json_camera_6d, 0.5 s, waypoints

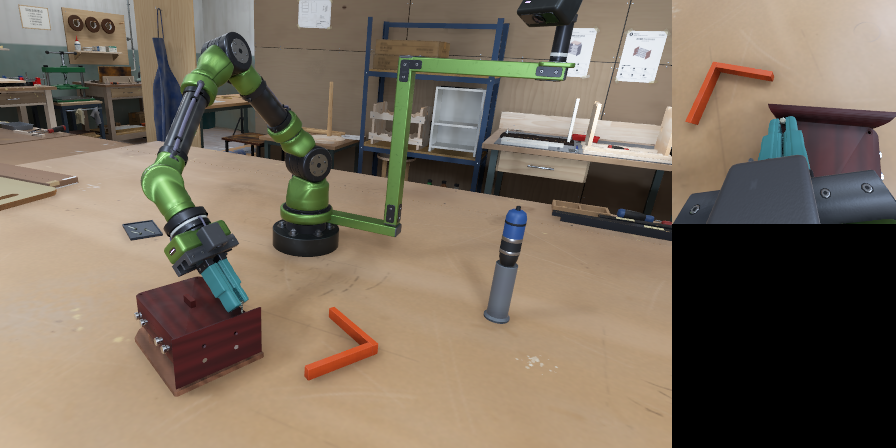R -156 117 682, 55 83 -10, -55 27 -79, 6. Camera 450, 5 -94 -35
{"arm": {"position": [-0.156, 0.117, 0.682], "rotation": [0.628, -0.488, -0.606, -0.551, 0.272, -0.789], "gripper": 0.006}}

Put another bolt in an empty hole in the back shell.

{"arm": {"position": [-0.156, 0.117, 0.682], "rotation": [0.629, -0.487, -0.606, -0.551, 0.271, -0.789], "gripper": 0.021}}
